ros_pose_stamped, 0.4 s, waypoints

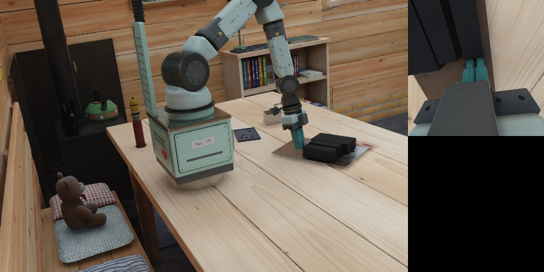R 388 -52 42, 7 -16 -98, -90 -44 1, 6. Camera -417 -1296 622, 32 89 -33, 92 -37 -11
pose: {position: {x: 0.3881, y: -0.0520, z: 0.0423}, orientation: {x: 0.845, y: -0.528, z: 0.074, w: 0.049}}
gripper: {position: 0.0061}

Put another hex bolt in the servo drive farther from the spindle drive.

pose: {position: {x: 0.3890, y: -0.0533, z: 0.0371}, orientation: {x: 0.844, y: -0.528, z: 0.075, w: 0.045}}
gripper: {position: 0.0001}
